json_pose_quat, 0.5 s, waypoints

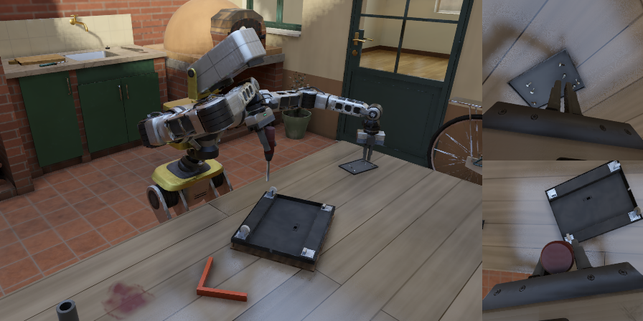R 271 93 230, 42 11 -90, 26 -97 0, 35. L 353 640 42, 0 0 -100, 82 58 0, 8. Base. Camera 1088 -810 748, -66 62 -43, 68 73 1
{"right": {"position": [0.271, 0.093, 0.230], "rotation": [0.030, -0.967, -0.125, -0.221], "gripper": 0.035}, "left": {"position": [0.353, 0.640, 0.042], "rotation": [0.000, 0.459, 0.888, -0.001], "gripper": 0.008}, "base": [0.000, 0.000, 0.000]}

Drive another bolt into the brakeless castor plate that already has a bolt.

{"right": {"position": [0.271, 0.093, 0.231], "gripper": 0.025}, "left": {"position": [0.354, 0.640, 0.016], "rotation": [0.000, 0.441, 0.898, -0.001], "gripper": 0.009}}
